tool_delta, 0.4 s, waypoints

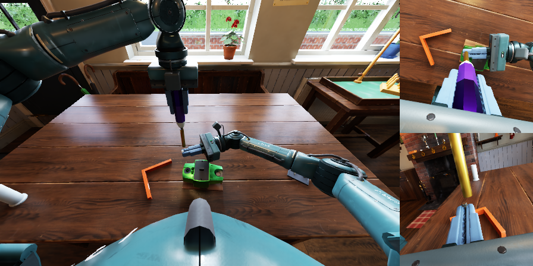R -56 401 319, -96 5 -28, -28 0 96, 3. L -60 213 330, 1 100 -1, 100 -1 2, 28. Base. Head 0 43. Camera 530, 0 68 73, 100 0 0

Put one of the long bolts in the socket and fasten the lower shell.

R500500500500500500497 L495497503500500500473 B500500500
